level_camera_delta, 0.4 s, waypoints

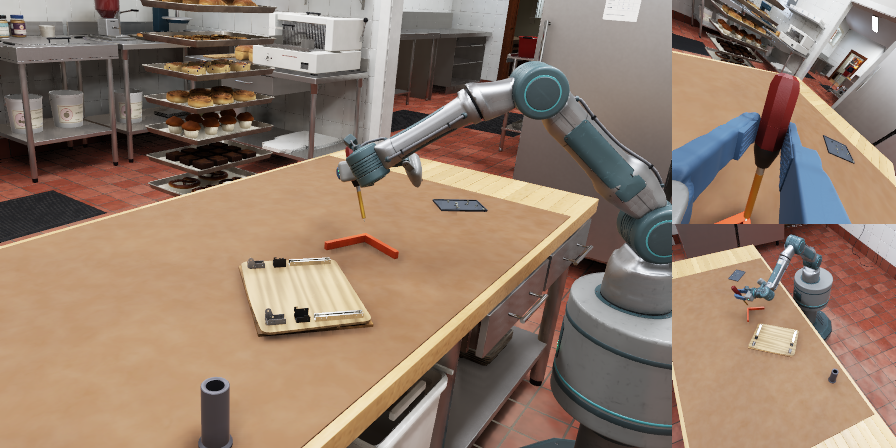R 92 428 1501, 0 32 95, 97 -23 8, 30. Base. Camera 609, 2 36 93, 100 -7 0

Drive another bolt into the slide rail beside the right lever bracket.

R419492370523459520470
